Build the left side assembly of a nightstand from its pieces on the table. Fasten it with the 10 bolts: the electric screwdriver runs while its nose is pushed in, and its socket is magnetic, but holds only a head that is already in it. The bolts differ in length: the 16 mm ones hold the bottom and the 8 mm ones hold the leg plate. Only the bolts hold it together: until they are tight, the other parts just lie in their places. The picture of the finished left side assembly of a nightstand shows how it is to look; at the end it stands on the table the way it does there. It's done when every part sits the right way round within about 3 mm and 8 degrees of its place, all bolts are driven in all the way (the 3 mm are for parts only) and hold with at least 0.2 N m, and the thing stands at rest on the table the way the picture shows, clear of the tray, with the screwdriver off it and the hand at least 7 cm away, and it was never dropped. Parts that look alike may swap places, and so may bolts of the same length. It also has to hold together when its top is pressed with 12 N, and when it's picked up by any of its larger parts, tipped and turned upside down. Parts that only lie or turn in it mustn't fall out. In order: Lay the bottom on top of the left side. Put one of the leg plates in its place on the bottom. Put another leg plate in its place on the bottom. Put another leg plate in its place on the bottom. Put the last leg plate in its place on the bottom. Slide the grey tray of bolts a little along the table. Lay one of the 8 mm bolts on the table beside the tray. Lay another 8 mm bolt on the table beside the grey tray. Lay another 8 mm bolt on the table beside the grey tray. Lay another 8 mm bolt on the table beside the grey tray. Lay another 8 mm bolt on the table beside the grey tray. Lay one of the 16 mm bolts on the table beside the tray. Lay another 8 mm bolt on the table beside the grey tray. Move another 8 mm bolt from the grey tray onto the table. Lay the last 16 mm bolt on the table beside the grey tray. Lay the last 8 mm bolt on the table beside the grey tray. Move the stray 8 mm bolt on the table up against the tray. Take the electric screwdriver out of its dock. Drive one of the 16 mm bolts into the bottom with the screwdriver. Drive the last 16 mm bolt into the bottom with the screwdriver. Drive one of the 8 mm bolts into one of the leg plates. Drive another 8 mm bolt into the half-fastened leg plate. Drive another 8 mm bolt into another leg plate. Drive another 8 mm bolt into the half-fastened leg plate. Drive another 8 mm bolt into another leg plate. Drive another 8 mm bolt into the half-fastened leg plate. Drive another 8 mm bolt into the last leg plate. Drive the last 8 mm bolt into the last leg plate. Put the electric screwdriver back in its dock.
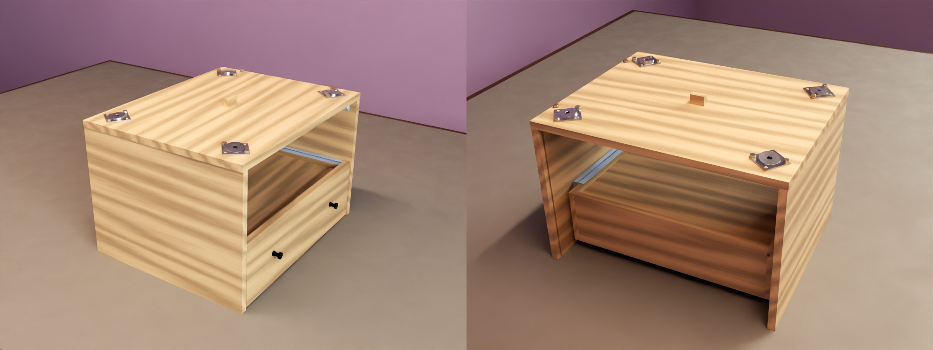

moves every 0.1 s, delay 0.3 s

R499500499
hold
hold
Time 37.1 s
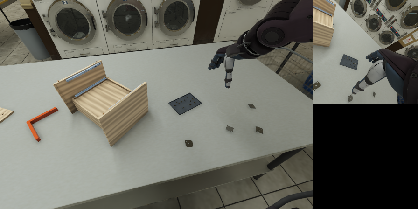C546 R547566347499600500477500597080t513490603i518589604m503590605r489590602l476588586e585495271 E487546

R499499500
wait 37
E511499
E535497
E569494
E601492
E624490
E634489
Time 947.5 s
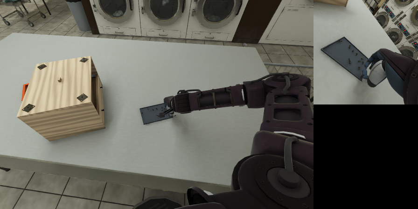C551 R511639352499600500470499595001t514529590i515550592m505536562r492534556l482533550e581565313 E474551

B494512540
B497507523
hold
hold
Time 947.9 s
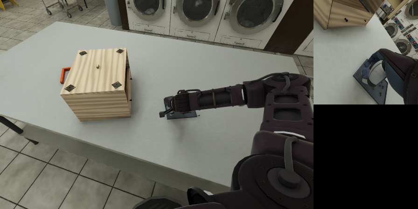C551 R512639353500600500470500595001t514529590i515550592m505536562r492534556l482533550e582565314 E474551

hold
hold
hold
hold
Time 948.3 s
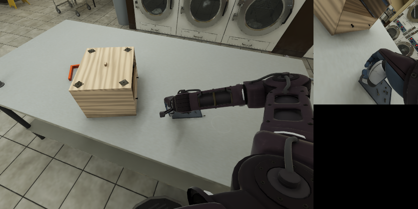C551 R512639353499600500470500595001t514529590i515550592m505536562r492534556l482533550e579565314 E474551

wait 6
R499499499
hold
Re504506499
Re505510498
Re506511498
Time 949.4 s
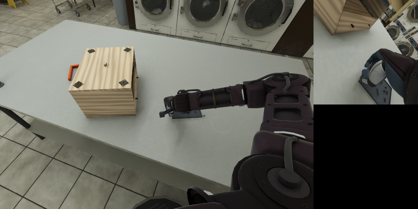C551 R512639353500600500470500595001t514529590i515550592m505536562r492534556l482533550e579565314 E474551

R500498500e505510498
Re505510498
hold
R499500499e502507499
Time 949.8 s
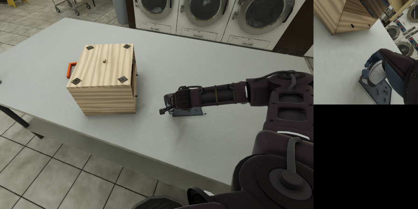C551 R512633353500600500470500595001t514529590i515550592m505536562r492534556l482533550e580563314 E474551

hold
hold
hold
hold
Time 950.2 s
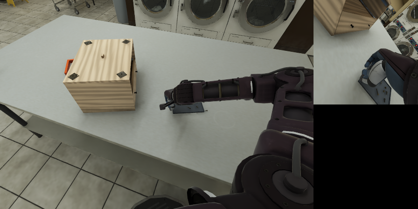C551 R512627353500600500470500595001t514529590i515550592m505536562r492534556l482533550e582561313 E474551

hold
hold
hold
hold
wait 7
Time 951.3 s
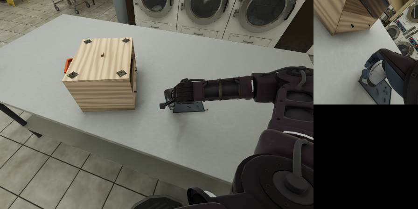C551 R512626353500600500470500595001t514529590i515550592m505536562r492534556l482533550e582560313 E474551

Re499494503
Re497488505
Re496485505
Re494483506
Re493483506
R499500499e493484506
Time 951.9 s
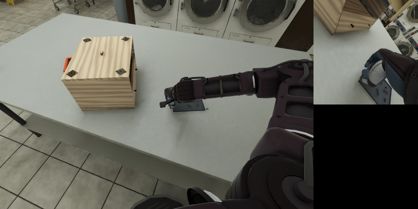C551 R512625353499600500470500595001t514529590i515550592m505536562r492534556l482533550e581557314 E474551

Re492482507
Re492483506
hold
hold
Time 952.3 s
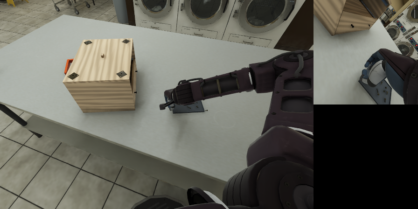C551 R512627353499600500470500595001t514529590i515550592m505536562r492534556l482533550e578552317 E474551

hold
hold
hold
hold
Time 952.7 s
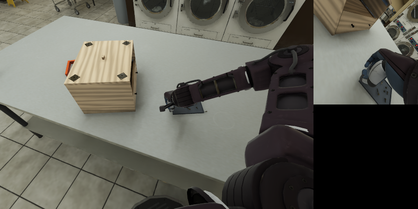C551 R512630353500600500470500595001t514529590i515550592m505536562r492534556l482533550e576550319 E474551

hold
R506500500501505501500
R520502501501517504500e516511488
R531504501502526506500
R535505501502529507500
R533505500503529507500
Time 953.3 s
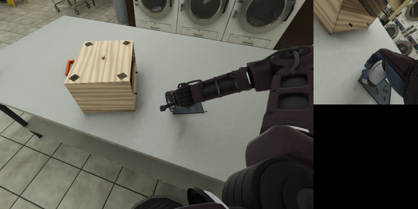C551 R514630353498600501476499597001t514529590i515550592m505536562r492534556l482533550e577550318 E474551

R533505501503530507500
R533505501502530507500
R533505501502530507500
R533506501502529507500e507500493
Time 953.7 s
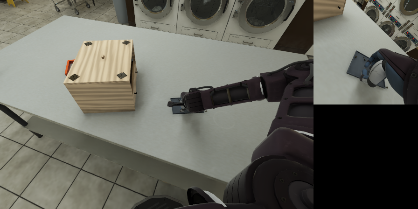C551 R528631354489599507518495598001t514529590i515550592m505536563r492534556l482533550e585554312 E474551

R534506501502529507500
R529507502502526506500
R519509502502519504500
R509508502501511502500
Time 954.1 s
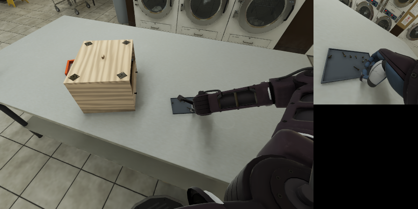C551 R542634355483597516558497582001t514529590i515550592m505536563r492534556l482533550e589555308 E474551

R503504501
hold
hold
hold
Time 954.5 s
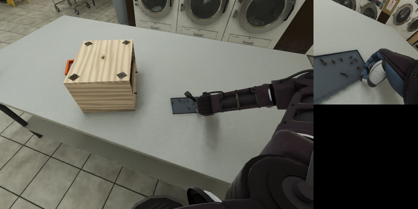C551 R549637357482596522576500565001t514529590i515550592m505536563r492534556l482533550e589556307 E474551

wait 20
R498500500
R497500501
R496500503500501500500
R495500503
R495500503500501500500
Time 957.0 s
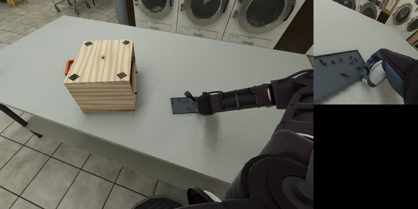C551 R549637357482596522576500565001t514529590i515550592m505536563r492534556l482533550e589556307 E474551

R495500503
R496501503
R497501501
R498502500
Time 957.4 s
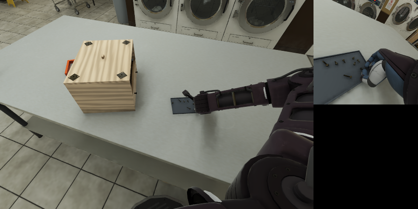C551 R548637358482596522577500564001t514529590i515550592m505536563r492534556l482533550e587557309 E474551

R498502499
R499503499
R499503499
R500502499500501500500
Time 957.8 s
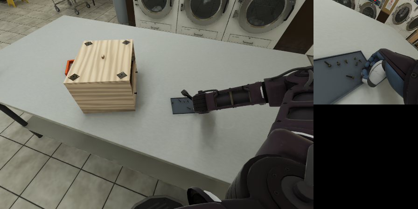C551 R547638359482596522577500564001t514529590i515550592m505536563r492534556l482533550e586557310 E474551

R500502499
R500502500
R499501500
R499499499
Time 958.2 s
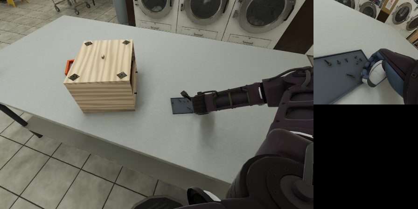C551 R547639359482596522577500563001t514529590i515550592m505536563r492534556l482533550e586558310 E474551

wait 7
R500500500
Rt500504500i501495500
R499500500
Rt500504500i501495500
Rt500503500i500496499
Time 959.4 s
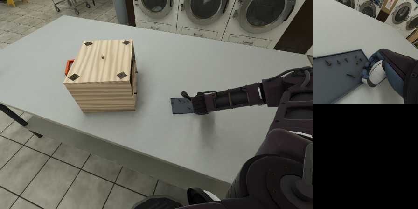C551 R547639359482596522577500563001t514529590i515550592m505536563r492534556l482533550e586558310 E474551

Rt500500499i500498499r500500499
R500501499t500502498i500497498m500500498r500500497l500500498
Rm500500497
Rl501500498
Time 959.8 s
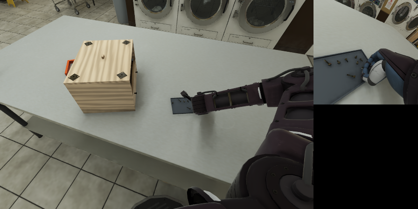C551 R547639359482596522577500563000t514533590i516544592m505536563r492534556l482533550e585558311 E474551

R499500500m500500497r500500498l501500498
Rt500502499r500500498
Rm500500497r500500498
Rr500501498l500501499
Rm500501498
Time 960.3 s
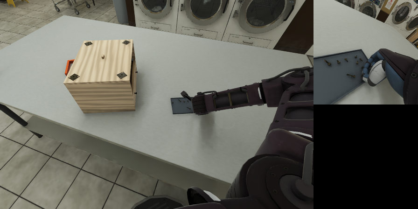C551 R547640359482596522577500563000t514533589i516544591m505536559r492534552l483533547e585558311 E474551

Rl500501499
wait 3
Re511523484
hold
R504499499
R502496500501500499500
